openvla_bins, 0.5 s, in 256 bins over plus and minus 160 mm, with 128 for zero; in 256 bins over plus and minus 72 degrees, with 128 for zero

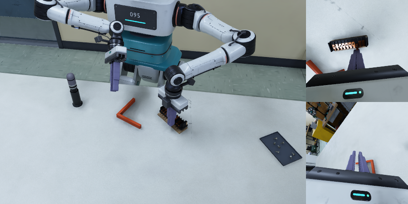R -162 -57 1179, -1 99 -13, -52 11 85, 12. L 78 88 1220, -1 72 70, 64 54 -55, 0. Base. Camera 961, 0 -71 -70

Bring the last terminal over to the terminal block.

128 128 128 128 128 128 24 129 132 135 128 128 128 0 128 128 128
